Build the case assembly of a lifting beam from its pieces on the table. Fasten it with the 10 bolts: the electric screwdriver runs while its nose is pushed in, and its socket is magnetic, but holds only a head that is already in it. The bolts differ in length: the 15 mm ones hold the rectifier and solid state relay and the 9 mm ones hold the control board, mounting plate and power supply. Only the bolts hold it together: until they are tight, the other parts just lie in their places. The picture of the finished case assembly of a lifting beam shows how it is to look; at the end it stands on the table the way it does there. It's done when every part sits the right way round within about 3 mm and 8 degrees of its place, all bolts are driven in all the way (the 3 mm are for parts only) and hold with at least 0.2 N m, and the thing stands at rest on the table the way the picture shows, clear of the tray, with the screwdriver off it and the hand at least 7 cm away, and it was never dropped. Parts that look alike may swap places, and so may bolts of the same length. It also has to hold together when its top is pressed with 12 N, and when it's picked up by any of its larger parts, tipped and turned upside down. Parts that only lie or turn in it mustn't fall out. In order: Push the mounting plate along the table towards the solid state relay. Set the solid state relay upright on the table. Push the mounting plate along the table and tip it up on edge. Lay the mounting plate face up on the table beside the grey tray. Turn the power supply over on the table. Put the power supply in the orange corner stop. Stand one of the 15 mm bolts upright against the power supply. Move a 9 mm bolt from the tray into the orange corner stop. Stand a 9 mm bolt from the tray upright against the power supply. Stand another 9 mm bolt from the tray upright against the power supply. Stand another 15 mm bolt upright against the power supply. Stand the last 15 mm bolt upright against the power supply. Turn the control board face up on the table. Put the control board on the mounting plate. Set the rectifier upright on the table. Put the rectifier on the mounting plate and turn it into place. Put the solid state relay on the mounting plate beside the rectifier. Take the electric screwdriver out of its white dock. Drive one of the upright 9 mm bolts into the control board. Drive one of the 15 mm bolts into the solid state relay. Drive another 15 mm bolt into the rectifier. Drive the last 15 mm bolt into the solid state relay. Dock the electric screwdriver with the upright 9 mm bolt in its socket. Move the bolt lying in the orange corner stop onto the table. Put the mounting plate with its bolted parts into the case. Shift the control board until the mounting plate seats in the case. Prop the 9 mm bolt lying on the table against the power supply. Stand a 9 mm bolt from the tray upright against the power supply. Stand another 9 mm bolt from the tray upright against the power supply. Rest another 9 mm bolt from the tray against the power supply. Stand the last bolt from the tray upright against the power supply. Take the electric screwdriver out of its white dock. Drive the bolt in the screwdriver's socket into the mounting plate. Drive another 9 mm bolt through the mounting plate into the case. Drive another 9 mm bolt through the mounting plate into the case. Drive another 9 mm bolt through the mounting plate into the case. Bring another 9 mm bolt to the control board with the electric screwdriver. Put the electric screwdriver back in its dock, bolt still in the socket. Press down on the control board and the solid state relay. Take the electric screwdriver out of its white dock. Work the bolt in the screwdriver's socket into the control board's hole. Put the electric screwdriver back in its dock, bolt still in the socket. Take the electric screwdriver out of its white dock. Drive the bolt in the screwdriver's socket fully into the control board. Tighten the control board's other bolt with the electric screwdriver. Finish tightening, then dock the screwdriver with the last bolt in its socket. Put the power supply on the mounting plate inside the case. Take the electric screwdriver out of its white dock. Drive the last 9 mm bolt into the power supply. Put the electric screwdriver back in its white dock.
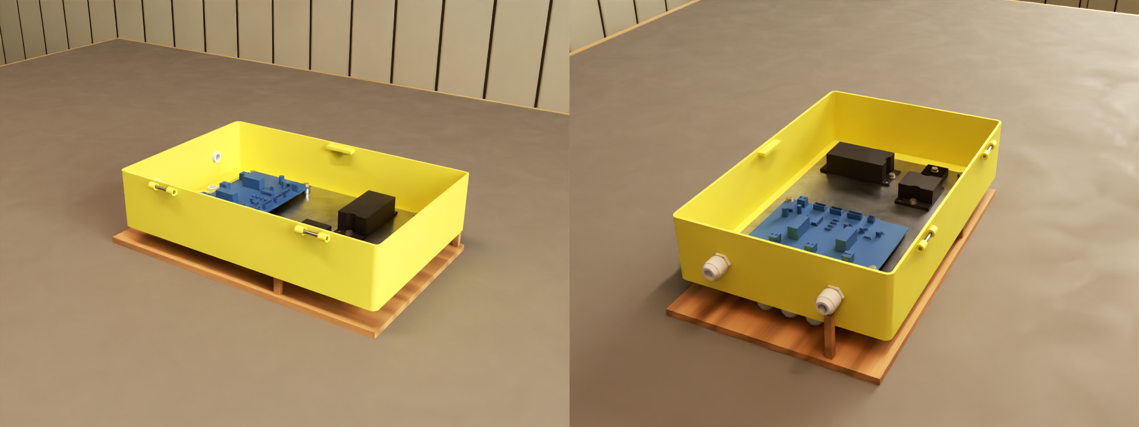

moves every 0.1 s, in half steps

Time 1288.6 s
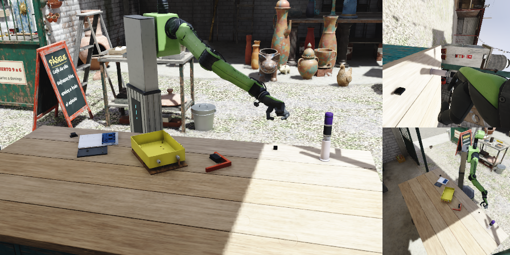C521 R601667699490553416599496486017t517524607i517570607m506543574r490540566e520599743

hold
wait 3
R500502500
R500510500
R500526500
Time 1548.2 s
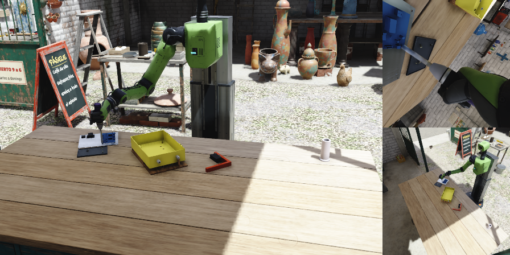C521 R363665718406516469534525409000t536564603i520535572m505534572r491530567e428652820

hold
hold
hold
Rt498510494
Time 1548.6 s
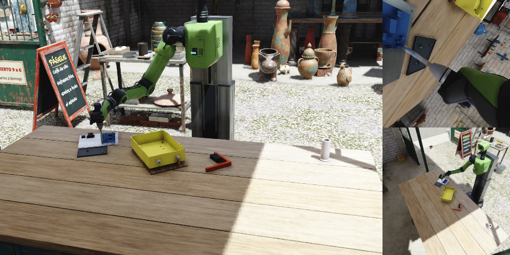C521 R363665718406516469534525409000t536564602i520535572m505534572r491530567e428652820

hold
hold
hold
hold
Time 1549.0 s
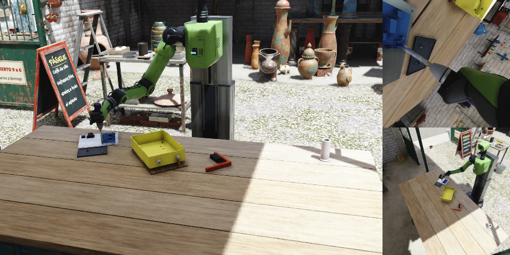C521 R363665718406516469534525409000t536564603i520535572m505534572r491530567e428652820

hold
Ri501508482
hold
hold
R498506501
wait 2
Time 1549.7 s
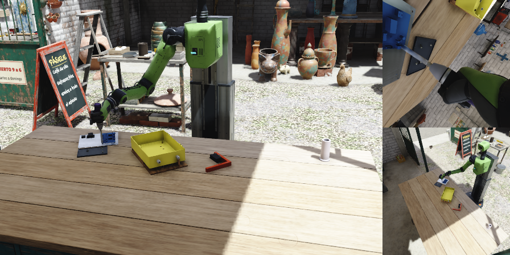C521 R363665718406516469534525409000t536564603i519535572m505534572r491530567e428652821

hold
Ri502508482
hold
R496506502
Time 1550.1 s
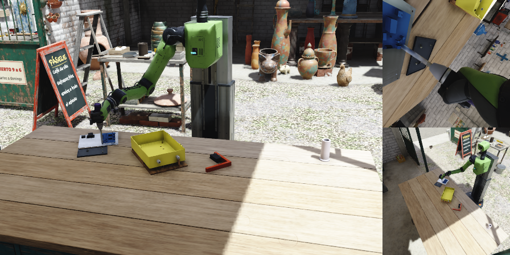C521 R363665718406516469534525409000t536564603i520535573m505534572r491530567e428652821

R496506502499500498500
hold
R496506500
hold
hold
hold
hold
Rt497510494
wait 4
R496508500
hold
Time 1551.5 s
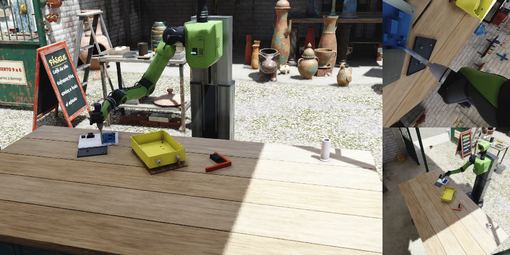C521 R363666718406516469534525409000t536564603i520535572m505534572r491530567e428652821

hold
R496508502
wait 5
Rt498510494
R497504499
R500500500
R500498500
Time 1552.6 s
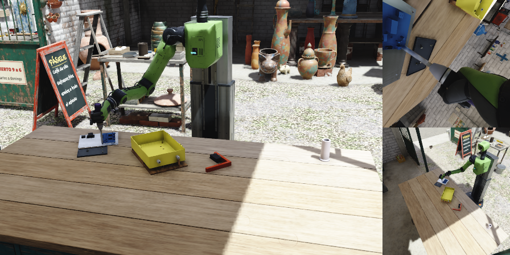C521 R363665718406516469534525409000t536564603i520535572m505534572r491530567e429652821

R502500499
R502500499499500498500
hold
hold
hold
hold
hold
Rt497510493
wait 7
Rr500512482
hold
hold
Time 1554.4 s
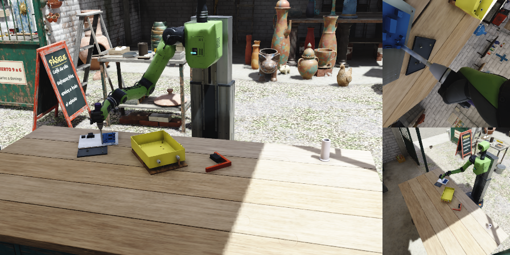C521 R363665718406515469534525409000t536564602i520535572m505534572r491530567e428652821

R487506502501508488500
R473510504503520479500r499512482
R469512504504522476500
R473512504506518480500
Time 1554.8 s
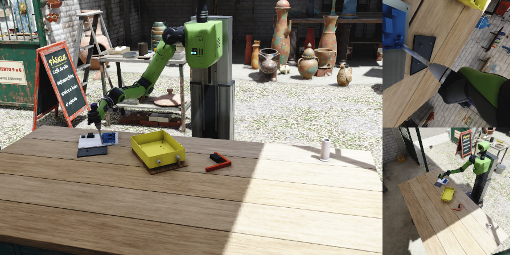C521 R359666719406525478528524407000t536564602i520535572m505534572r491530567e427651817

R480512505505516482500
R482510504504516485500
R482512504504514485500
R482512504506514484500
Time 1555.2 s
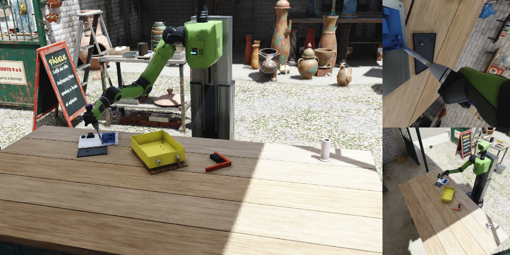C521 R355669720407535489520524405000t536564602i520535572m505534571r491530567e425650812

R482514504506516484500
R484512503506514484500t498509494
R484514503507514486500
R484514503507514486500
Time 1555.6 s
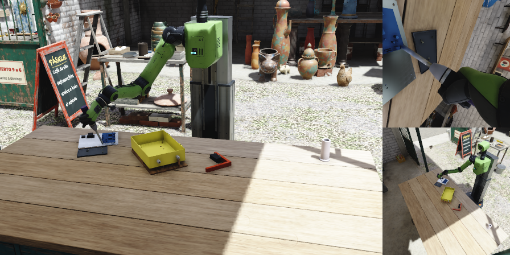C521 R351671721410544501512527405000t536564602i520535572m505534571r491530567e424648806

R485512505507514486500
R486512507507514486500
R489506505504510489500
R495500503r498512482
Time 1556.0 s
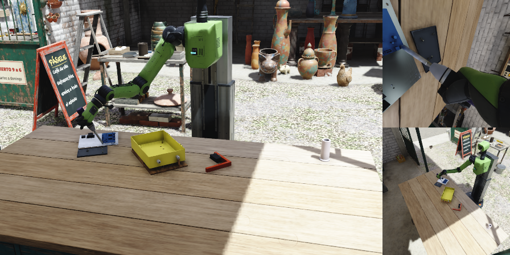C521 R348674722415551511506531405000t536564602i520535572m505534571r491530567e422645801

R498494501
R498490501500500500500
R496486500500502500500
R494480496
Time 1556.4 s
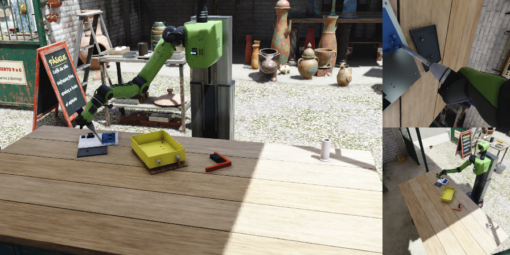C521 R347673722415551513505532405000t536564602i520535572m505534571r491530567e422645801

R496482495r499512482
hold
hold
hold
hold
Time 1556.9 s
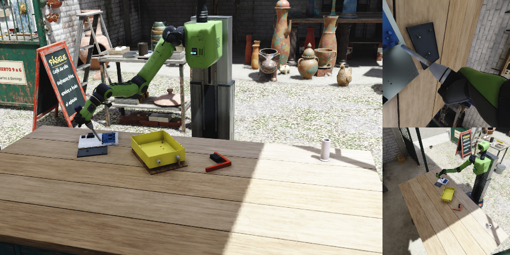C521 R346671722415551513504531405000t536564602i520535572m505534571r491530567e421644800

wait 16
Rt497509495r499512482
hold
hold
hold
Rt497510494
hold
hold
hold
hold
hold
hold
hold
hold
hold
hold
hold
Ri501508483
hold
hold
hold
hold
Ri502508483
hold
Rt498510494
hold
hold
hold
hold
hold
hold
hold
hold
hold
hold
hold
hold
Rm499510482
hold
hold
hold
Rt497510493m500510482
hold
hold
hold
hold
hold
hold
hold
hold
hold
hold
Rm500510482
hold
hold
R505496497
R504486500499502498500
R503474501
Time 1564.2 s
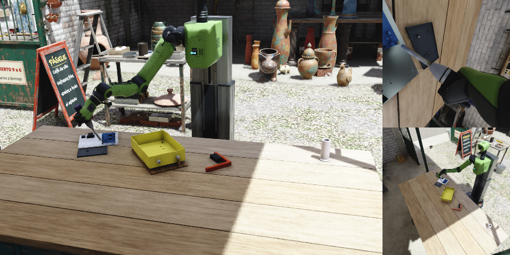C521 R346669723415551513504531405000t536564602i520535572m505534571r491530567e421644800

R504460503499504498500
R504446503501506497500
R503428505501508497500
R503416505499510498500
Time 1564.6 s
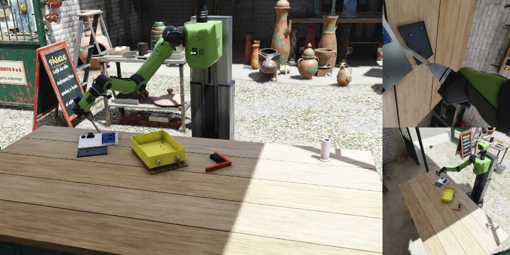C521 R346657724416551518499532405000t536564602i520535572m505534571r491530567e419642799

R503416505499510498500
R503422505499508498500
R504436505499506498500
R504452503499504498500
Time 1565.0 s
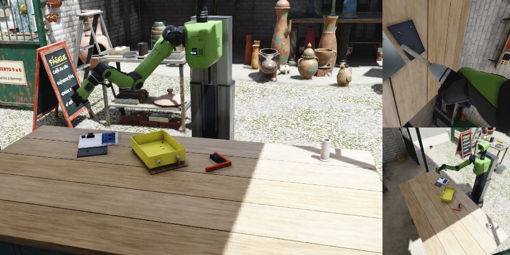C521 R347643725417551522494531405000t536564602i520535572m505534571r491530567e415638797

R503474501
hold
R502498499
hold
Rm501510482
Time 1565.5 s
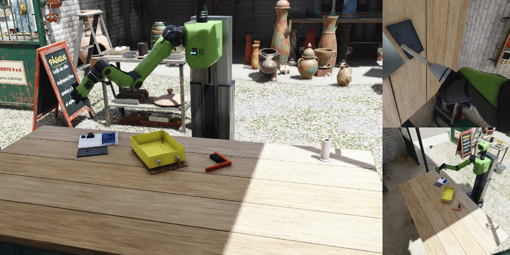C521 R346641726417551522493531405000t536564602i520535572m505534571r491530567e414636796

B500500502
R507498492499498498500 B500500508
R514498478498494496500m500510482 B500500518
R526496461498490496500 B500500530
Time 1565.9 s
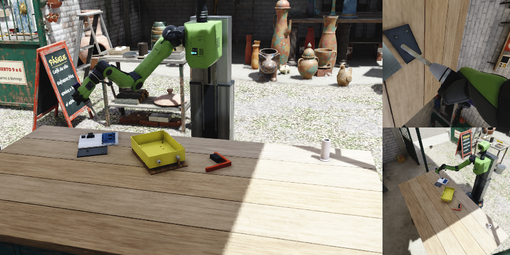C521 R351641718416552518499531405000t536564602i520535572m506534571r491530567e416637793

R535496448498488496500i501508482 B500500541
R539496446498486496500 B500500550
R540496450498486496500 B500500558
R539496457497488495500 B500500566
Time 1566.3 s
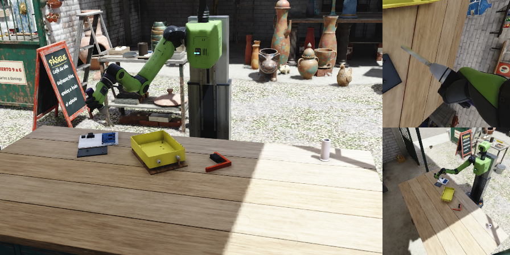C521 R376640685415553497523530407000t536565602i519535572m506534571r491530567e426637773

R539498462497488495500 B500500573
R539498466500490496500 B500500578
R534496473500490496500 B500500581
R529496482498492496500 B500500584
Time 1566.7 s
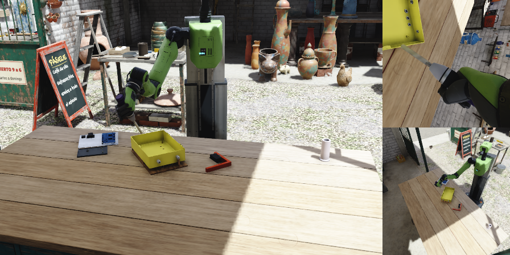C521 R418640652421555473549529418000t536565602i519535572m506534571r491530567e444637750

R522498490t498509495 B500500584
R515498495i502508483 B500500583
B500500581
R500498504 B500500577
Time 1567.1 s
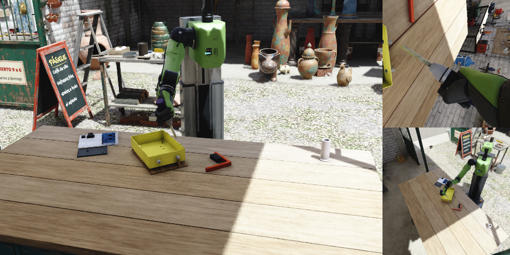C521 R463641632430555454568529432000t537564603i520535572m506534571r491530567e465637734

R490496507500502500500m499510482 B500500572
R480498509502504499500 B500500565
R471498509502506499500 B500500557
R462498509500508500500 B500500547
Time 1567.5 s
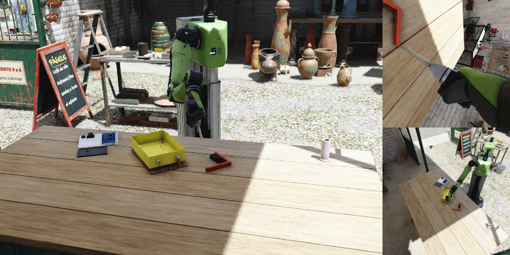C521 R492640626437554444576530442000t537564603i520535572m505534571r491530567e479637726

R455498508500510500500 B500500538
R451498510500512500500m500510482 B500500527
R447498510501512502500 B500500517
R443500509501512502500
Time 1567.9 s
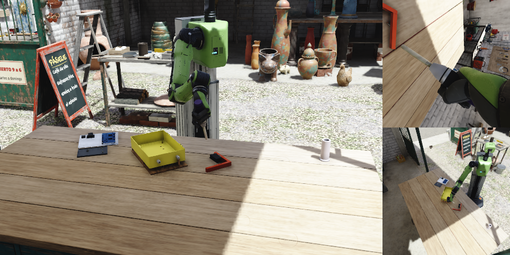C521 R495641626435552445575531441000t537564603i520535572m505534571r491530567e481637723

R444500509501512502500
R457500507500510500500t497510494
R476498505500506500500
R491496504
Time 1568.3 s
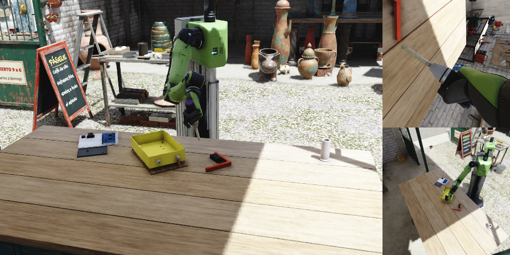C521 R486641627431551449570531436000t537564603i520535572m505534571r491530567e474636724

hold
R503498501
hold
Rt498510493
hold
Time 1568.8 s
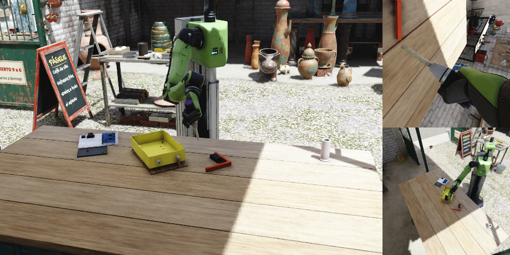C521 R486641627431551449570532436000t537565602i520535572m505534571r491530567e474636724

R501498502
hold
hold
R505496502r499513483
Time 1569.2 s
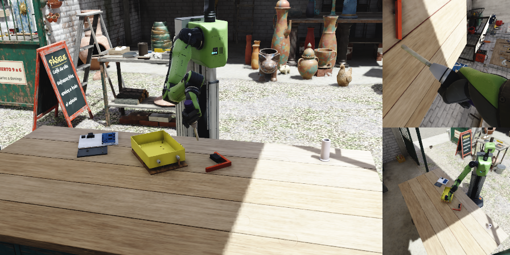C521 R485641627430551449570532436000t537565602i520535572m505534571r491530567e473636724

R513496505498494501500
R527494510495488503500
R540492519490482502500
R550490527486478504500t497509494
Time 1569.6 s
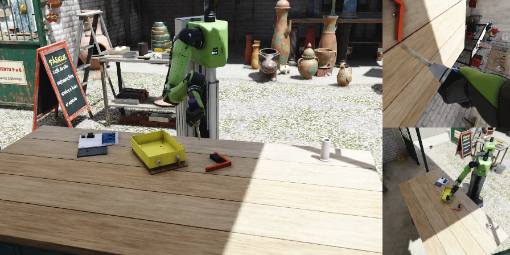C521 R491639629434546440575530441000t537565602i520535572m505534571r491530567e473639726

R557494537485474505500
R563498543484470503500m501510483
R564502552481470502500
R561506560481470502500
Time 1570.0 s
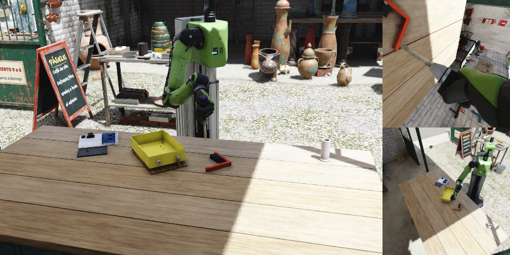C521 R503639638447535423585525454000t537565602i520535572m506534571r491530567e472646735

R560510567482468500500t497509495
R558514570482470500500
R555522574481470498500m500510483
R552532573483470497500
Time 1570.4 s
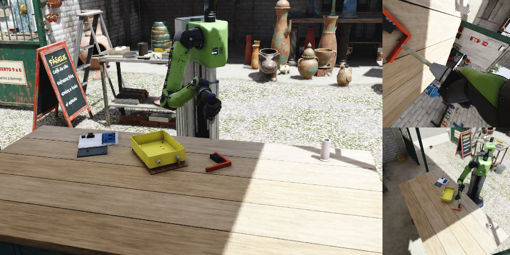C521 R515642652466523409593520470000t537565602i520535572m506534571r491530567e468653749

R543542568485472496500
R534550562487476495500
R523552549491482495500
R515552533495488498500m499510483
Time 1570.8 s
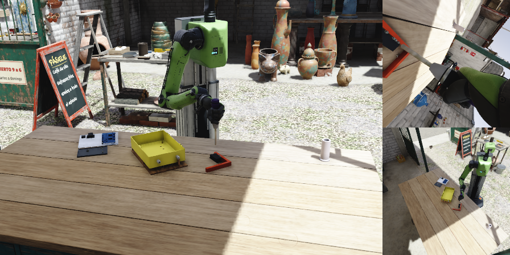C521 R521651662480515403597515482000t537565602i520535572m506534571r491530567e464658765

R509542520497492499500
R504534514
R501526511502498499500
R500520509502498499500
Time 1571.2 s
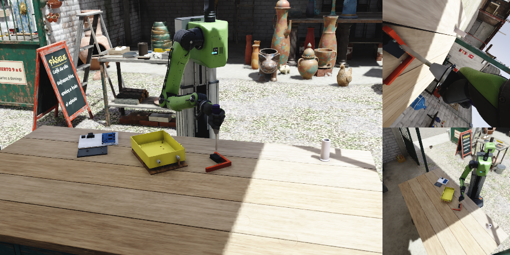C521 R522657663483514402598515485000t537565602i520535572m505534571r491530567e464659770

R501514506
hold
hold
hold
Rm500510483
Rr498512483
hold
hold
hold
hold
hold
hold
hold
hold
hold
hold
hold
hold
Rr499513483
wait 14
Rm501510483
hold
hold
Rm500510483
hold
hold
hold
hold
hold
hold
hold
hold
Rm499510483
hold
hold
hold
Rm500510483
hold
hold
hold
hold
Rt498510494
hold
hold
hold
hold
hold
Rt497510493
hold
hold
hold
hold
hold
hold
hold
hold
hold
hold
Rt497509494
hold
hold
hold
hold
Rt497509495
hold
hold
hold
hold
hold
hold
R498500505
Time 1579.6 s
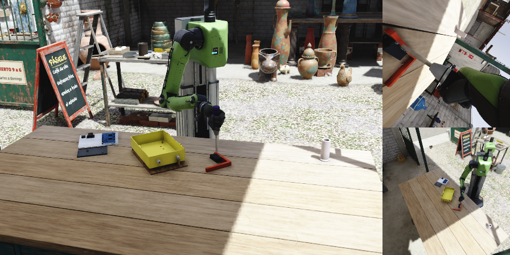C521 R522659664483514402598515485000t536565602i520535572m505534571r491530567e465659771

R496502506
R495504509
hold
hold
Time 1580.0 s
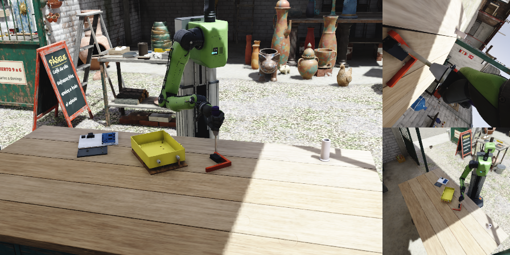C521 R521659664483514402598515485000t536565602i520535572m505534571r491530567e463659771

R500502504m501510483
R500506504
R500508504
R500506504i501508483m500510483
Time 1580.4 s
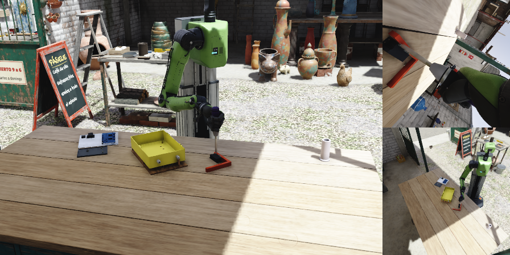C521 R522660664484514402598515486000t536565602i520535572m506534571r491530567e464659772

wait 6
Ri502508483
hold
hold
Rm499510483
hold
R499500503
hold
R499500503m500510483
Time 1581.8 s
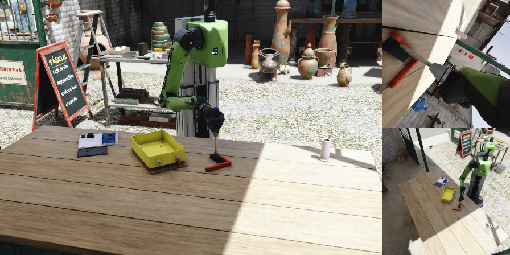C521 R521661664484514402598515486000t536565602i519535572m505534571r491530567e464659772

R499500503
hold
Rt498509494
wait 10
R500500504
R500502504
R501502502
R500502500
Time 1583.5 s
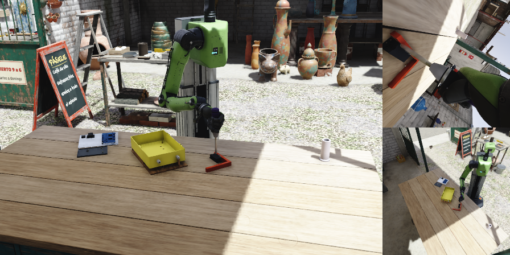C521 R521661664484514402598515486000t537565602i520535572m505534571r491530567e464659772

R500502500
R500502500
R499504498t497509494
hold
